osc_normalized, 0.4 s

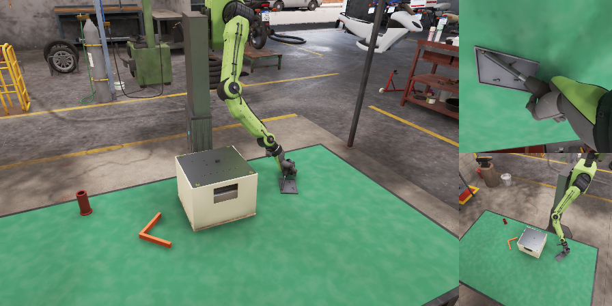R 281 -513 41, 82 -54 -20, -3 31 -95, 0, tips 35 63 103, 20 37 68, 5 36 67, -9 33 62. Base. Camera -367 -1631 846, 23 84 -49, 97 -26 1

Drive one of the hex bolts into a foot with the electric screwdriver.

[-0.007, -0.021, -0.003, -0.017, 0.000, 0.003, 1.00, 0.000, 0.000, 0.000, 0.000, 0.000, 0.000, 0.000, 0.000, 0.000, 0.000, 0.000, 0.000, 0.000, 0.000, 0.000]
